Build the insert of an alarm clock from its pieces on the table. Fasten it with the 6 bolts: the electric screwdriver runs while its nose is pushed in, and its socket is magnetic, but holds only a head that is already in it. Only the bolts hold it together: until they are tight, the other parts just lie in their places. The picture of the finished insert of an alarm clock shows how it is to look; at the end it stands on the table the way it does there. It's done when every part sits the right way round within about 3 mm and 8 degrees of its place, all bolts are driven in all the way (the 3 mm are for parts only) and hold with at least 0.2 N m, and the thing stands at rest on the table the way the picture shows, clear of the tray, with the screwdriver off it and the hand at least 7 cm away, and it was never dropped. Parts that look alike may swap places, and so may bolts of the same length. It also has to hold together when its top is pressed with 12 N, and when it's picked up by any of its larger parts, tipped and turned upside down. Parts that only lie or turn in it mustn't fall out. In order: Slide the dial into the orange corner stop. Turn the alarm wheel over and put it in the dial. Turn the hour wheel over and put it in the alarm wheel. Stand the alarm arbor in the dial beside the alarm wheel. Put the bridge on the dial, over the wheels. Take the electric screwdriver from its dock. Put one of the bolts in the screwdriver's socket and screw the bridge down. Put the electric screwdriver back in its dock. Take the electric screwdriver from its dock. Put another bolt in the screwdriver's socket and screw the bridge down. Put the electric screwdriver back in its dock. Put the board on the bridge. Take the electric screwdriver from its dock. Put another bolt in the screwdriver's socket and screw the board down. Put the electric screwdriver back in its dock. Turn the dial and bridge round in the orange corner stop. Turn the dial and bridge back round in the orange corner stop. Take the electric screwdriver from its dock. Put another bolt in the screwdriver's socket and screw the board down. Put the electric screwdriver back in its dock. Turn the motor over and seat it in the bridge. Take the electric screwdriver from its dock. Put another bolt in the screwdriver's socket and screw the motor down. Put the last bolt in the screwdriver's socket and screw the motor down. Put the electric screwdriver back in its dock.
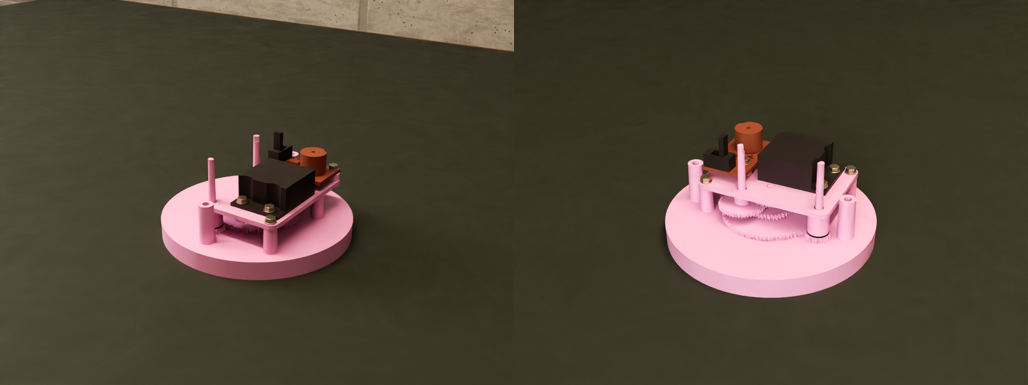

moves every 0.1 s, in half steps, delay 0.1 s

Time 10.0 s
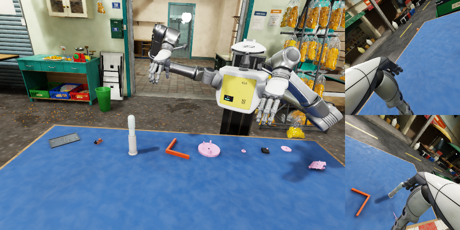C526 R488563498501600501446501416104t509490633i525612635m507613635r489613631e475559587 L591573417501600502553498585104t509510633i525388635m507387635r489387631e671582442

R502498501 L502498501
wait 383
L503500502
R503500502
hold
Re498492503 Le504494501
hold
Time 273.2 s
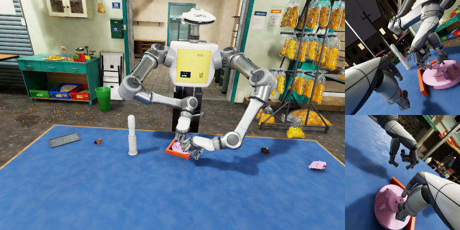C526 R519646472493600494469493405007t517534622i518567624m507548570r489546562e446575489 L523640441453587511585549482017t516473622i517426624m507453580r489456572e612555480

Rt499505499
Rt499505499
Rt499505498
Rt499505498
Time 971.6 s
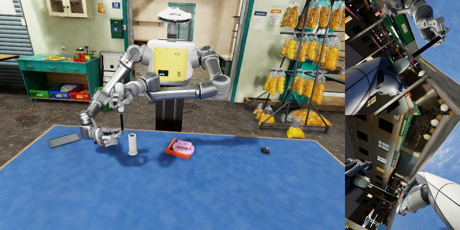C526 R447611434597477505505503400000t519545622i520556623m507548568r489546560e385616544 L448570418499511401599489498000t519449633i517435634m507459579r490464573e560565481

Rt503505498 Lt500498499
Rt503505498 Lt500498499
Rt503505498
Rt503505498 Lt500498500
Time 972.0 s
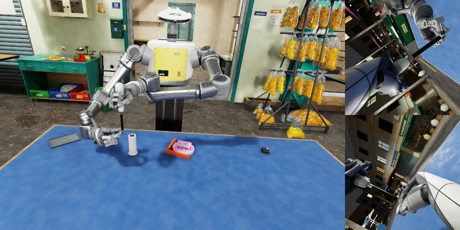C526 R447611434597477505505503400000t519545622i520556623m507548568r489546560e385616544 L448570418499511401599489498000t519449633i517435634m507459579r490464573e560565481

Rt503505498 Lt500498500
R502498501500498500500t503505498 Lt500497499
R503498500502492501500t503505497 Lt500497499
R503496500503486502500t503505497 Lt500497499
R503498500503484502500t503505497 Lt500498499
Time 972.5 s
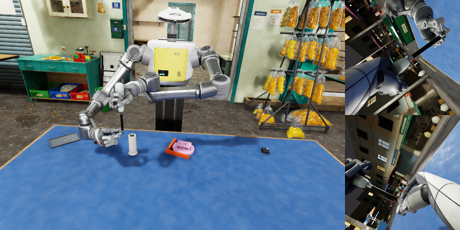C526 R447611433597478508509504401000t519545622i520556623m507548568r489546560e385615542 L448570418499511401599489498000t519449633i517435634m507459579r490464573e560565481

R502498501503484502500t503505498 Lt500498499
R502498501503484502500t503505498e504478466 Lt500498499
R502496501502488501500t503505498 Lt500498499
Rt503505498 Lt500498499
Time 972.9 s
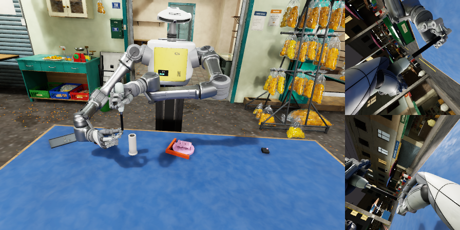C526 R447611433596478519521507402000t519545622i520556623m507548568r489546560e385612537 L448570418499511401599489498000t519449633i517435634m507459579r490464573e560565481

Rt503505498 Lt500498499
Rt503505498 Lt500498500
Rt503505497
Rt503505497
Rt503505497 Lt500497499
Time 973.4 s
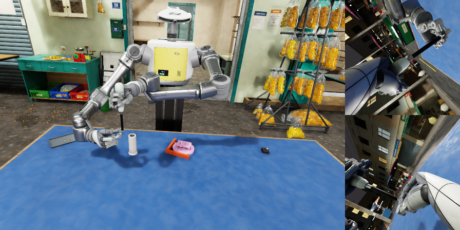C526 R447611434595478520522507403000t519545622i520556623m507548568r489546560e385611536 L448570418499511401599489498000t519449633i517435634m507459579r490464573e560565481

Rt503505498 Lt500497499
Rt503505498 Lt500497499
Rt503505498 Lt500498499
Rt503505498 Lt500498499
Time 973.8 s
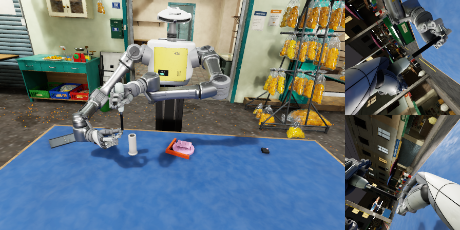C526 R447611434596478520522507403000t519545622i520556623m507548568r489546560e385611536 L448570418499511401599489498000t519449633i517435634m507459579r490464573e560565481

Rt503505498 Lt500498499
Rt503505497 Lt500498499
Rt503505497 Lt500498499
Rt503505497 Lt500498499
Rt503505498 Lt500498499
Rt503505498 Lt500498499
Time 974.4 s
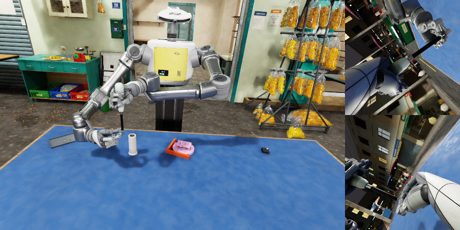C526 R447611434596478520522507403000t519545622i520556623m507548568r489546560e385611536 L448570418499511401599489498000t519449633i517435634m507459579r490464573e560565481

Rt503505498
Rt503505498 Lt500498500
Rt503505498 Lt500498500
Rt503505497 Lt500497499
Rt503505497 Lt500497499
Rt503505497 Lt500497499
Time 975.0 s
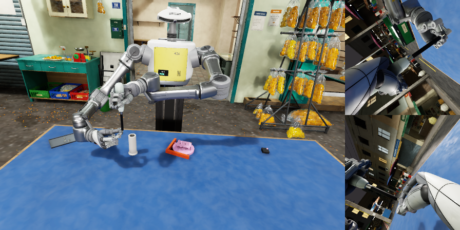C526 R447611434596478520522507403000t519545622i520556623m507548568r489546560e385611536 L448570418499511401599489498000t519449633i517435634m507459579r490464573e560565481

Rt503505498 Lt500498499
Rt503505498 Lt500498499
Rt503505498 Lt500498499
R503498502498502499500t503505498 Lt500498499
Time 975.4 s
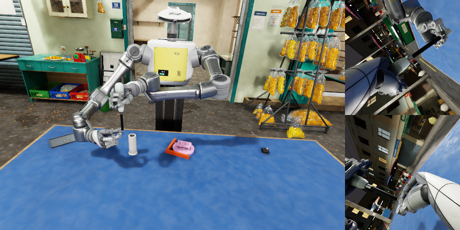C526 R447611434596478520522507403000t519545622i520556623m507548568r489546560e385611536 L448570418499511401599489498000t519449633i517435634m507459579r490464573e560565481

R500498503495504497500t503505498 Lt500498499
R500498503491508496500t503505497 Lt500498499
R502498504489508495500t503505497
R505498503489508492500t503505497 Lt500498500
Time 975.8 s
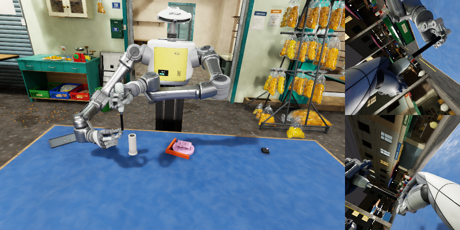C526 R447611433596477517518502402000t519545622i520556623m507548568r489546560e386613537 L448571418499511401599489498000t519449633i517435634m507459579r490464573e560565481

R503498502489510492500t503505498 Lt500498500
Rt503505498
R503498502497502498500t503505498 Lt500497499
R503498502t503505498 Lt500497499
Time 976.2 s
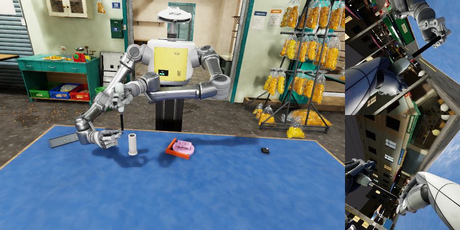C526 R447611433595474514513495401000t519545622i520556623m507548568r489546560e390616539 L448570418499511401599489498000t519449633i517435634m507459579r490464573e560565481

Rt503505498 Lt500497499
Rt503505498 Lt500498499
Rt503505498 Lt500498499
Rt503505498 Lt500498499
Rt503505498 Lt500498499
Rt503505498 Lt500498499
Rt503505498 Lt500498499
Rt503505498 Lt500498499
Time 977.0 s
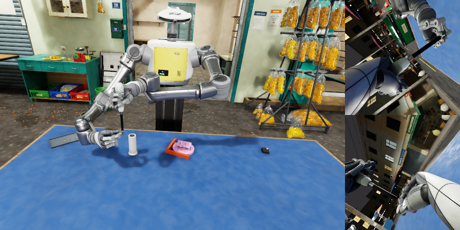C526 R447611433595473514513494401000t519545622i520556623m507548568r489546560e391617539 L448570418499511401599489498000t519449633i517435634m507459579r490464573e560565481

Rt503505498
Rt503505498i500496498 Lt500498500
Rt503505498
Rt503505497
Rt503505497 Lt500497499
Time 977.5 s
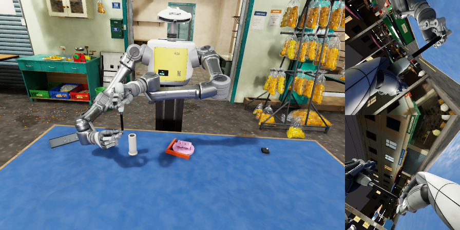C526 R447611433595473514513494401000t519545622i520556623m507548568r489546560e391617539 L448570418499511401599489498000t519449633i517435634m507459579r490464573e560565481

Rt503505497 Lt500497499
Rt503505498 Lt500497499
Rt503505498 Lt500498499
Rt503505498 Lt500498499
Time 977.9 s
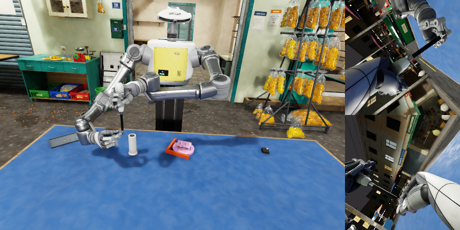C526 R447611433595473514513494401000t519545622i520556623m507548568r489546560e391617539 L448570418499511401599489498000t519449633i517435634m507459579r490464573e560565481

Rt503505498 Lt500498499
Rt503505498 Lt500498499
Rt503505498 Lt500498499
Rt503505497 Lt500498499
Rt503505497 Lt500498499
Rt503505498 Lt500498499
R502498504503502502500t503505498i500497499
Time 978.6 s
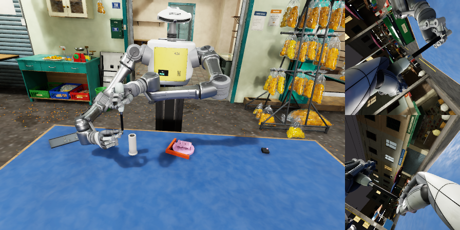C526 R447611433595473514513494401000t519545622i520556623m507548568r489546560e391617539 L448570418499511401599489498000t519449633i517435634m507459579r490464573e560565481

R502498504509506501500t503505498 Lt500498500
R501498506512508501500t503505498 Lt500498500
R503496507512506501500t503505497 Lt500497499
R502494504512506501500t503505497 Lt500497499
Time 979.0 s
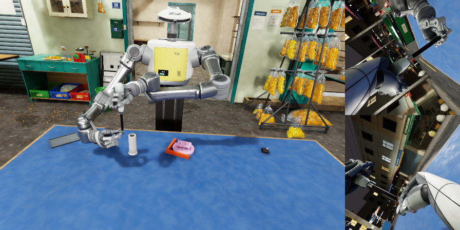C526 R447612434596473509510500400000t519545622i520556623m507548568r489546560e388617541 L448570418499511401599489498000t519449633i517435634m507459579r490464573e560565481

R502496504513508499500t503505497 Lt500497499
R501496506t503505498 Lt500498499
R502496504503502500500t503505498 Lt500498499
R503496502t503505498 Lt500498499
